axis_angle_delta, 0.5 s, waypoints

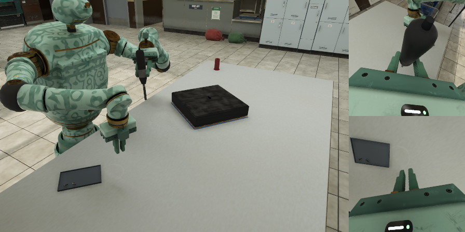R 577 -261 879, -14 6 -99, 39 92 0, 10. L 491 13 1056, 35 -76 -55, -93 -36 -10, 35. Base. Camera 1084 -761 1407, -43 75 -50, 87 49 0

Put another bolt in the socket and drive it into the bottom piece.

right position: -5.9 -6.1 -2.0; rotation: 0.17 0.00 0.98 42.7
left position: 0.8 0.5 -0.3; rotation: 0.24 0.30 -0.92 22.0; gripper: 2.6
base: 0.0 0.0 0.0
